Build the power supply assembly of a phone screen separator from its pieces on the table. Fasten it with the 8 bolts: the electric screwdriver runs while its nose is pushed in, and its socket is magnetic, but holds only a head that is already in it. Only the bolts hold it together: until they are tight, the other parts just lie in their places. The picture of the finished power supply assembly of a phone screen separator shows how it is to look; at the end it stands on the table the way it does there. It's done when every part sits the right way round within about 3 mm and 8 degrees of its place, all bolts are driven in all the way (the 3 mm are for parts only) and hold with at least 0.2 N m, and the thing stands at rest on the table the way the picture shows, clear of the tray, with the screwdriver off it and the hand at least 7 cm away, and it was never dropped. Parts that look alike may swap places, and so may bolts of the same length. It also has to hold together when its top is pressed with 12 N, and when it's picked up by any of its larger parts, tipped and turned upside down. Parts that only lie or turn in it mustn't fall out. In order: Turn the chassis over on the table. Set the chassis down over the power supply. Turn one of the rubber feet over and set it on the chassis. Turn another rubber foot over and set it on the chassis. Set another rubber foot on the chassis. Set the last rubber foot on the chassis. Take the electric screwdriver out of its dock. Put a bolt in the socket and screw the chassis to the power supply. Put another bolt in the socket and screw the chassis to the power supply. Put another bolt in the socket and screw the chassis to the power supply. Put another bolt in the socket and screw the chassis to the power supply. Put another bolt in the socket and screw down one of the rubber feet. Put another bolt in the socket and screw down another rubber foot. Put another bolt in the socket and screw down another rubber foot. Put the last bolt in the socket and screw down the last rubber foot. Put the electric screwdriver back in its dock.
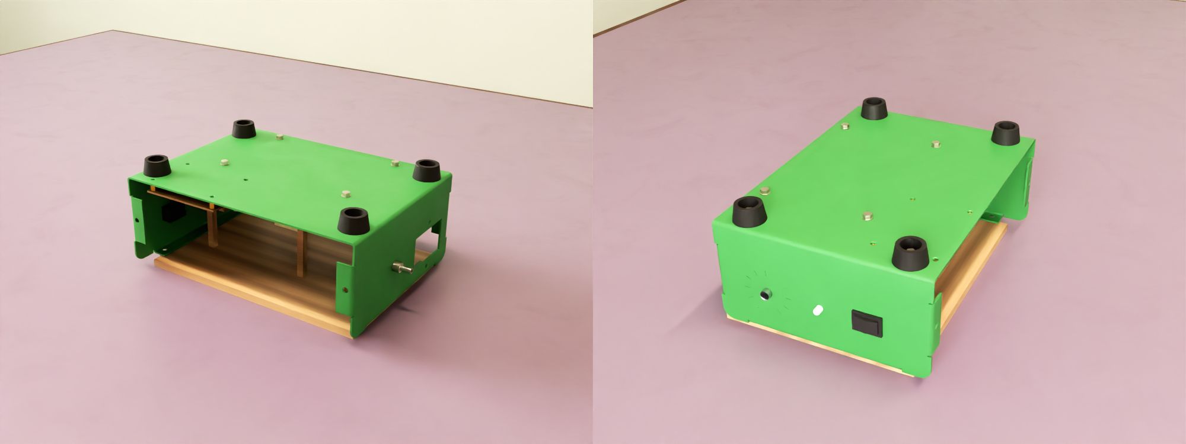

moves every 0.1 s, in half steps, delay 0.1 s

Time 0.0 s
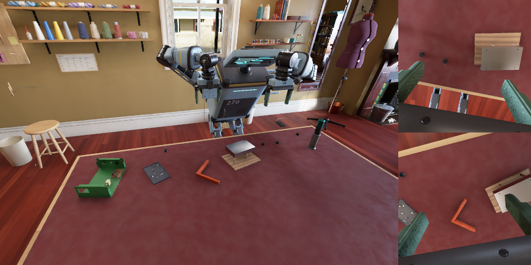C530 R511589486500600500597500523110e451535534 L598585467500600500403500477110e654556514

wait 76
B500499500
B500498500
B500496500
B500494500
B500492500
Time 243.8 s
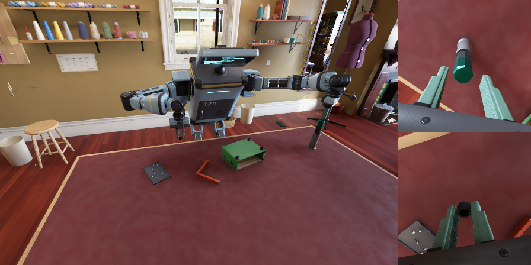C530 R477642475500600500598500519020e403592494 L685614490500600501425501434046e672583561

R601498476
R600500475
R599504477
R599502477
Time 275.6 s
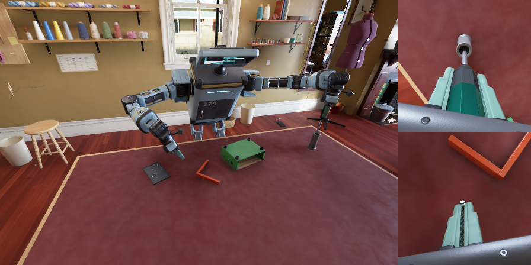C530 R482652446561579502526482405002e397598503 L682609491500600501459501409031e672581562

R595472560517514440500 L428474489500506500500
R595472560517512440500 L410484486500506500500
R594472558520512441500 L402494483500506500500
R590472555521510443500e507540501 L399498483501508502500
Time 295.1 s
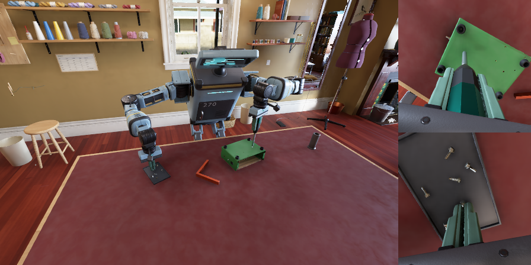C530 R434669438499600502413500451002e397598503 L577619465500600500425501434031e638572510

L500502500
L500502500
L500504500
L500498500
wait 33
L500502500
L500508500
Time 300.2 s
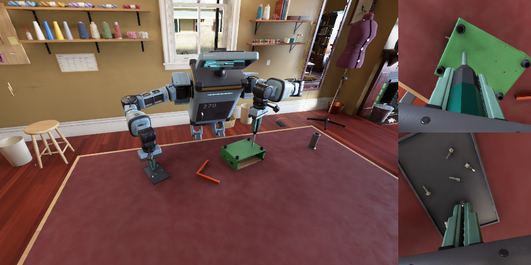C530 R435666438500600502413501451002e396599503 L576620465500600500425501433031e638575509

R540460515498486480500
R570466523498476467500 L502508499
R591474532496470456500
R603480537493464449500 L502510499
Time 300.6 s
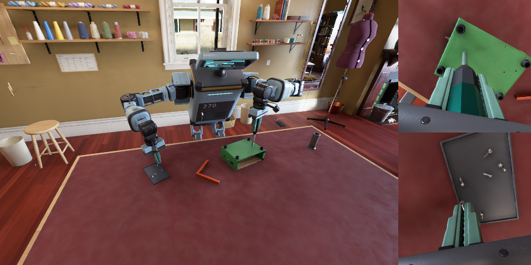C530 R446658442518598501422515440002e395598505 L577620465500600500425501434031e638576509

R606480540488464445500
R608476539485466444500 L500508500
R609472540480466443500
R606472540478468444500
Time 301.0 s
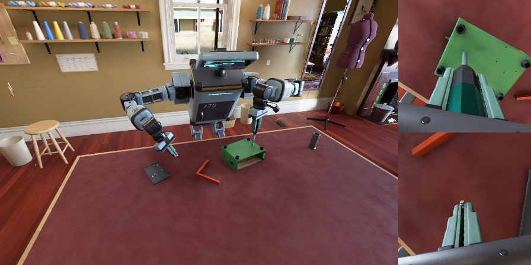C530 R469653451555584502451534420002e393597510 L576620465500600500425501433031e639576509

R608472539474472444500 L502510499
R608472539471474443500
R608472539469478444500e508520489
R607472537466482443500
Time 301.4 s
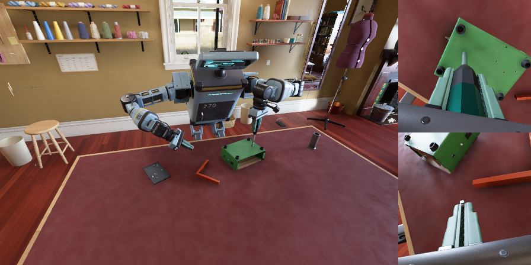C530 R496646461586551503487527405002e393601510 L577621465500600500425500434031e639576509

R602470535465486444500
R594472535467488448500
R576476526472492458500
R553484517481498469500
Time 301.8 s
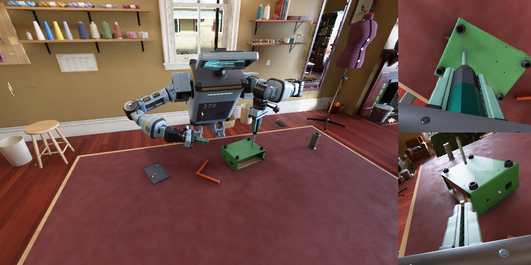C530 R516640468599517503502505400002e398614507 L577621465500600500425500434031e639576509

R528490510488500482500 L500508500
R512496505
R503500501
hold
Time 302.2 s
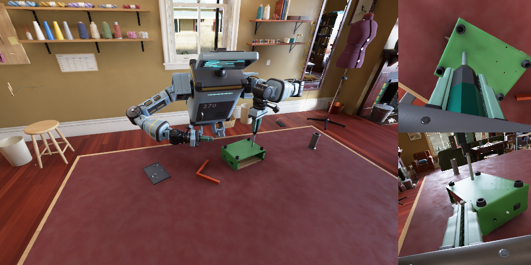C530 R519639469600509503503500400002e400619507 L576621465501600500425501434031e639576509

L502508499
hold
hold
L500508500
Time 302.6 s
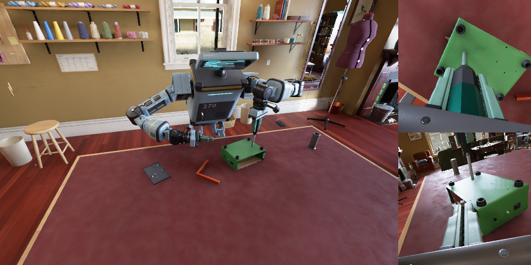C530 R519639469600509503503500400002e400619507 L577621465500600500425500434031e639576509

hold
hold
L502508499
hold
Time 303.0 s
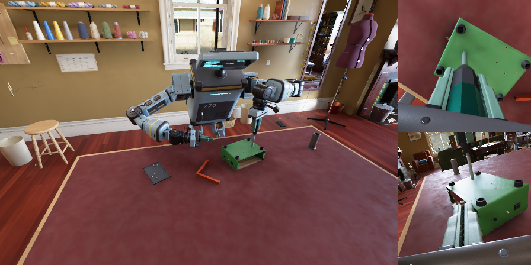C530 R519639469600509503503500400002e400619507 L577621465500600500425500433031e639576509

hold
hold
L500510500
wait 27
L502506499
L501504497
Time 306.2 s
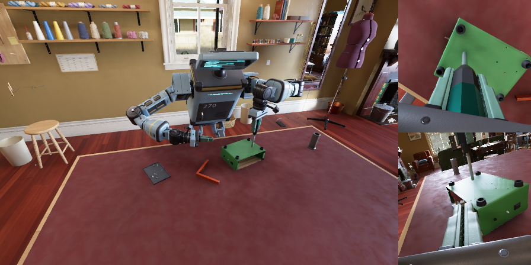C530 R519639469600509503503500400002e400619507 L577621465500600500425500434031e639576509

L501502497
L499496498
L500488500
L500476500
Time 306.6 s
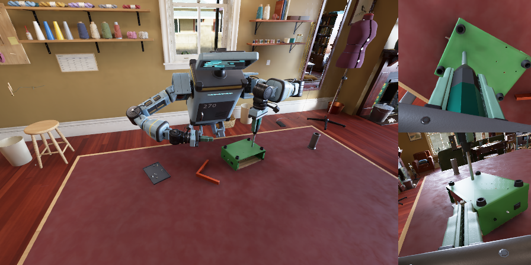C530 R519639469600509503503500400002e400619507 L576620465500600501425501434031e638576509

L496462500
L485460502
L464462501
L443468504
